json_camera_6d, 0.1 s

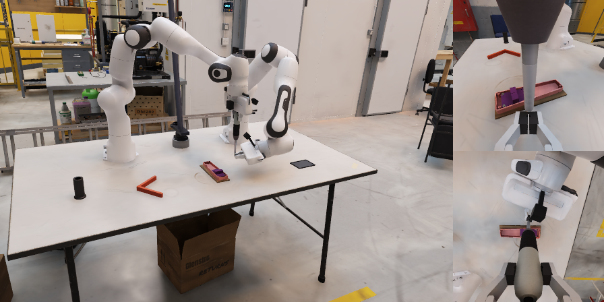R 51 -159 1633, -2 92 38, 48 35 -81, 30. L 52 25 1707, -97 23 -6, -14 -37 92, 2. Camera 746, 5 -93 -37
{"right": {"position": [0.051, -0.159, 1.633], "rotation": [0.879, -0.162, 0.447, 0.475, 0.345, -0.809], "gripper": 0.030}, "left": {"position": [0.052, 0.025, 1.707], "rotation": [-0.188, -0.899, -0.395, -0.141, -0.374, 0.917], "gripper": 0.002}}

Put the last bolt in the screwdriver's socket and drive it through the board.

{"right": {"position": [0.050, -0.160, 1.632], "rotation": [0.880, -0.163, 0.447, 0.475, 0.345, -0.809], "gripper": 0.020}, "left": {"position": [0.052, 0.024, 1.707], "rotation": [-0.188, -0.899, -0.395, -0.141, -0.374, 0.917], "gripper": 0.000}}
